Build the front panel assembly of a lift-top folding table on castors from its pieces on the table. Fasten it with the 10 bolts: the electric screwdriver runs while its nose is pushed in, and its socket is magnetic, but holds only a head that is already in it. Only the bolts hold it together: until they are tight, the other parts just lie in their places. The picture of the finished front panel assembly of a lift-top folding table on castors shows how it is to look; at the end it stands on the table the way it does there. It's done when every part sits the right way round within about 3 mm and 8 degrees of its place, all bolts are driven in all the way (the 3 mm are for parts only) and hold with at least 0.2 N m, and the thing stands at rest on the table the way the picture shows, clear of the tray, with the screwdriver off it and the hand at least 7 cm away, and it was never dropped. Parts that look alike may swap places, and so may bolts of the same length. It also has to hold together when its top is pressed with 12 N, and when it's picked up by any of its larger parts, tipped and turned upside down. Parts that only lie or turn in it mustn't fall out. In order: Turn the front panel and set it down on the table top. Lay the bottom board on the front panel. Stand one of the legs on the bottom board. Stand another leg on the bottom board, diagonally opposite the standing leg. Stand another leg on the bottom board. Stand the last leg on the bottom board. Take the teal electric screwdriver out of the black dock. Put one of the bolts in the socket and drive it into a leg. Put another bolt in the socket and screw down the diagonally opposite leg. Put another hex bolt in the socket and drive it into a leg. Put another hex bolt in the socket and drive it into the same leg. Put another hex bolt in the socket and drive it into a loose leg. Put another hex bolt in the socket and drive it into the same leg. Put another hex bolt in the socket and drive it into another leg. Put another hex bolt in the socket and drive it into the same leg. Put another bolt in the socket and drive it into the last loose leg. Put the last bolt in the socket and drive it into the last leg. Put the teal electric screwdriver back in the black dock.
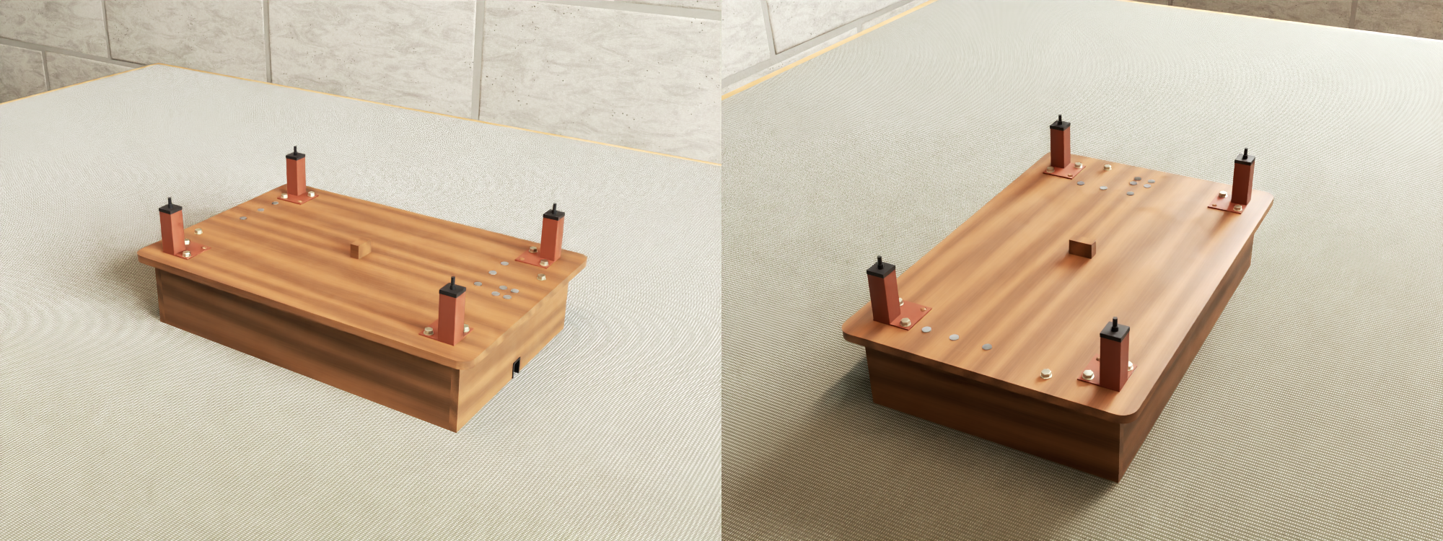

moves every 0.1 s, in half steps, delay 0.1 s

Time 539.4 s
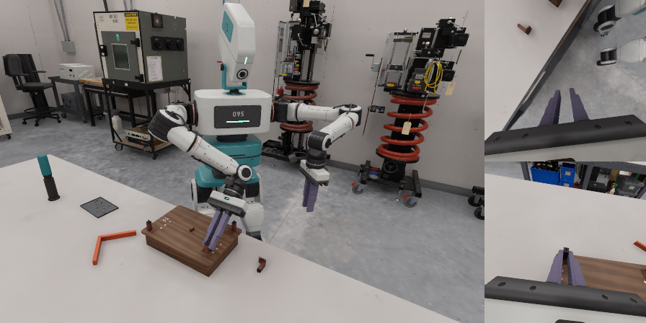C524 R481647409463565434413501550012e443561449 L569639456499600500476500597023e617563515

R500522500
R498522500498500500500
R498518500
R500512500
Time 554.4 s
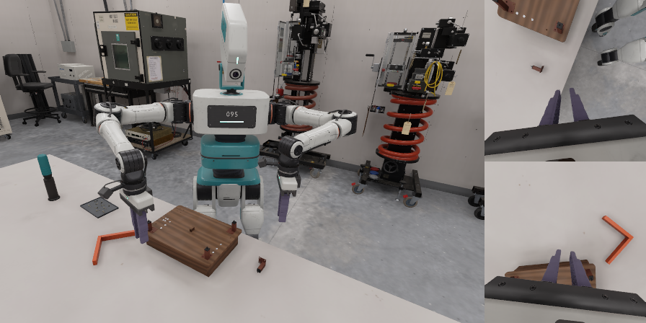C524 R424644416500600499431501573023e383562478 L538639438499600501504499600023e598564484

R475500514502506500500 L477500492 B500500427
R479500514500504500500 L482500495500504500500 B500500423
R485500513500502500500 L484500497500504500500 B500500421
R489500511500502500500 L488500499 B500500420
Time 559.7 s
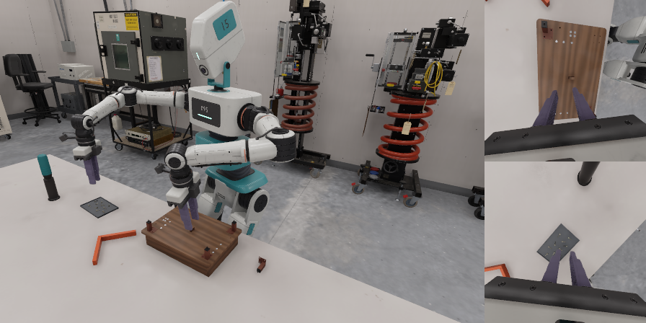C524 R346644504500600500503500600023e364562575 L470643430513597519519479596038e537567425

L594526468510442471500
L596526468508444469500e531504508
L598528470505446467500
L594530470503448466500
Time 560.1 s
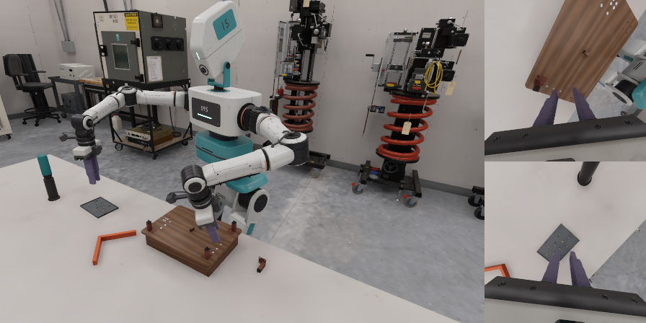C524 R346644504500600500503500600023e364562575 L488648424521592533477472593038e543568427

L592532470503448464500
L590532469503450462500
L590534471501454462500
L578534476499462466500
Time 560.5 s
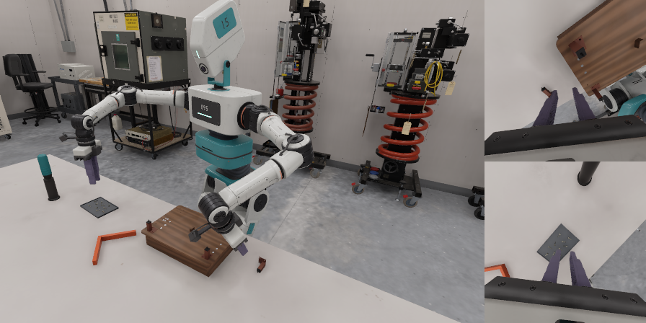C524 R346644504500600500503500600023e364562575 L508655417529584546436482574038e546571428

L563530481498470472500
L541522487498480480500
L521514492499490488500
L508508497500496494500
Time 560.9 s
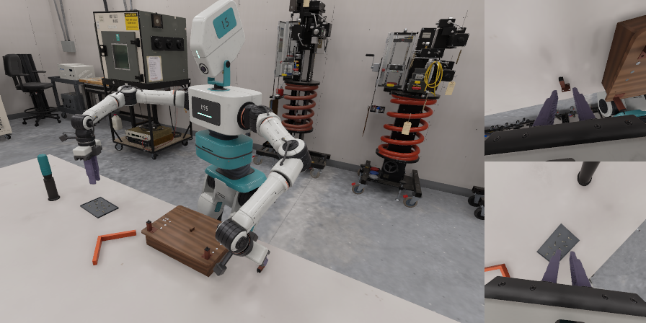C524 R346644504500600500503500600023e364562575 L522661412534577553417498556038e544575427

L502502498
hold
hold
hold
hold
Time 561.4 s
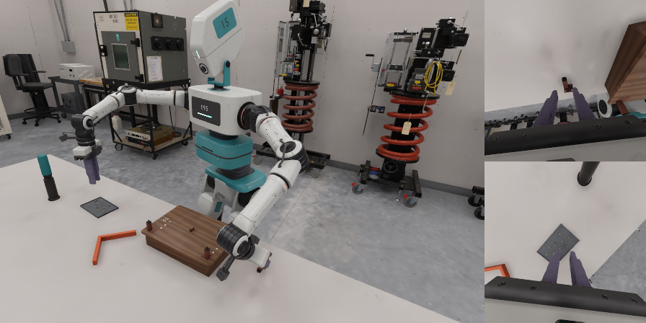C524 R346644504500600500503500600023e364562575 L523662412535577554416500555038e542576427

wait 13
L500502502500500500486
L502510502
L504518504500498500500
L505526508
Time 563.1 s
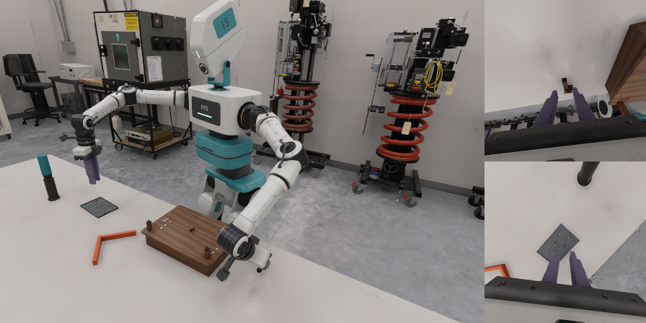C524 R346644504500600500503500600023e364562575 L524664412535577554416500554038e543576427

L503530512500498500500
L503528510
L504522506
L502516506
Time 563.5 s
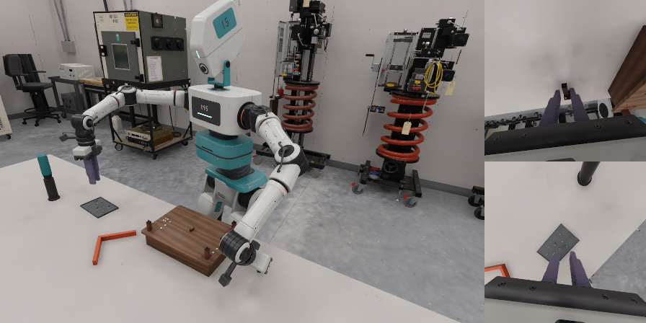C524 R346644504500600500503500600023e364562575 L525669414534576555415500553024e542578427

L502512506
L500508504
L500506502
L500508502
hold
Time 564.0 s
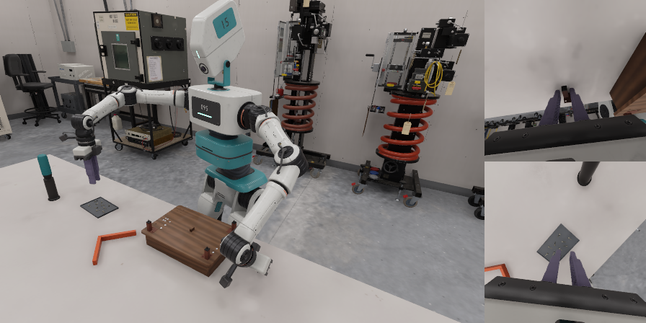C524 R346644504500600500503500600023e364561575 L525671415534576554415500553024e542579427

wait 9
L500508502498500502476
hold
hold
hold
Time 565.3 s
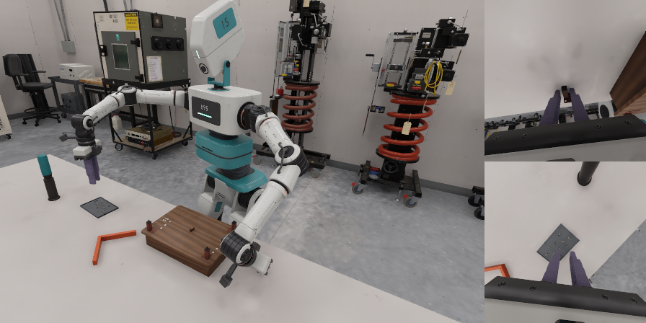C524 R346644504500600500503500600023e364562575 L525671415534577554415500553024e542579428

hold
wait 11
L500506502
L500500502
L498490502
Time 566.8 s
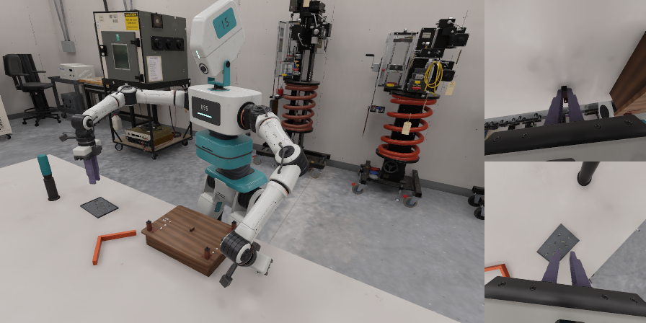C524 R346644504500600500503500600023e364562575 L525671415534577554415500553012e543579428

L494472504504504504500
L489454509507510507500
L479440518511518513500
L468430525516528519500
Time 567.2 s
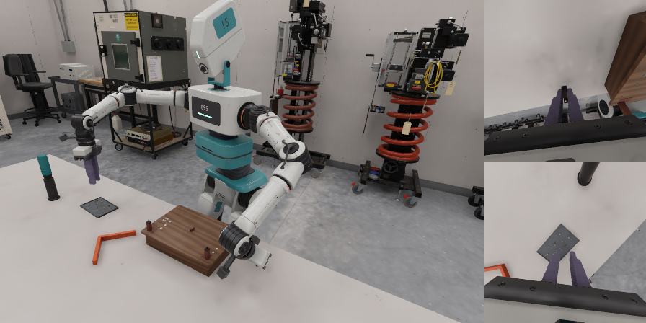C524 R346644504500600500503500600023e364562575 L523664417534577554419495558012e545577428

L458426531520536524500
L451426534522540528500
L445428539525544530500
L441432541527546534500
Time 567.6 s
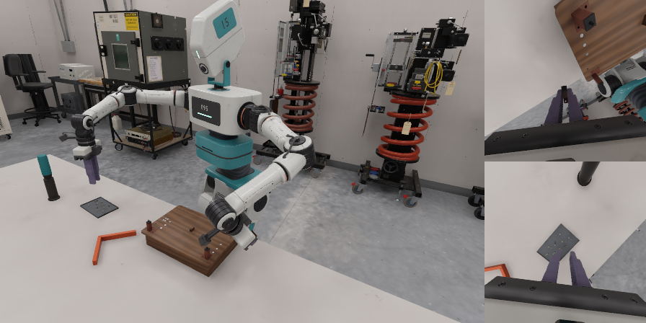C524 R346644504500600500503500600023e364561575 L513648424534576556441471576012e548572428

L439442543527546534500e477486492
L439450545527546534500
L437458545527546536500
L440464547529546538500
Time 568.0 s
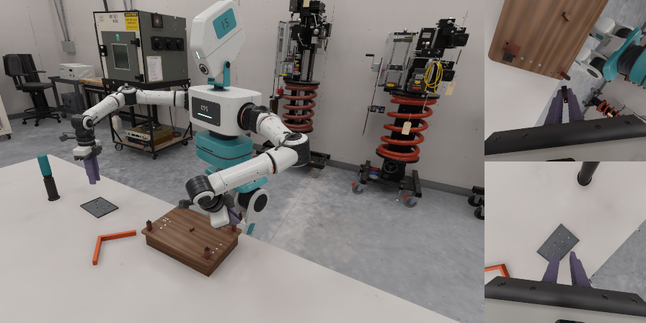C524 R346644504500600500503500600023e364562575 L500635433535574558482445582012e543569427

L442472547527546536500
L441478545527546536500
L439482543527546538500
L439486543527544538500
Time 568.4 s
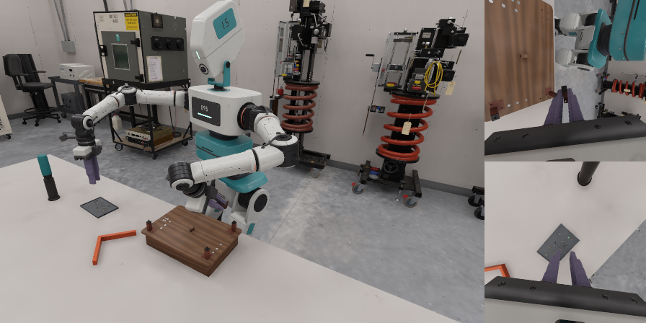C524 R346644504500600500503500600023e364562575 L487629444536571560527430566012e535570425

L441492543527544538500e454506496
Re500498500 L441498543527544538500e450496498
L439500541527544540500
L439506543527544540500e446508502
